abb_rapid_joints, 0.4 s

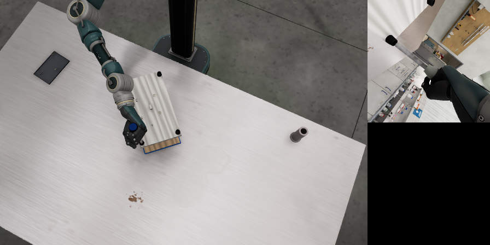R joints 73 4 -77 64 17 -19 -39, 758 210 304, 99 9 -10, -10 99 -11, 0, tips 35 64 102, 20 38 67, 5 37 67, -9 33 62, -22 32 59. Torso joints 695. Base. Camera 885 477 1310, -28 -13 -95, -44 90 1
MoveAbsJ [73.1,4.0,-76.6,64.5,16.8,-18.9,-38.6], vmax, fine, tool0;
g_MoveTo 0.0;
Set_thumb [35.0,64.3,102.1];
Set_index [20.0,38.2,67.1];
Set_middle [5.2,36.8,66.9];
Set_ring [-9.2,33.3,62.4];
Set_little [-22.1,31.9,59.3];
Set_torso [694.9];
Set_base [0.0,0.0,0.0];

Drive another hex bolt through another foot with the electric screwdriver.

MoveAbsJ [75.0,4.4,-77.5,65.2,19.0,-19.7,-38.6], vmax, fine, tool0;
Set_thumb [34.5,65.4,101.4];
Set_index [20.9,44.2,58.0];
Set_middle [5.2,44.8,60.8];
Set_ring [-10.3,41.3,55.2];
Set_little [-22.2,41.9,47.8];
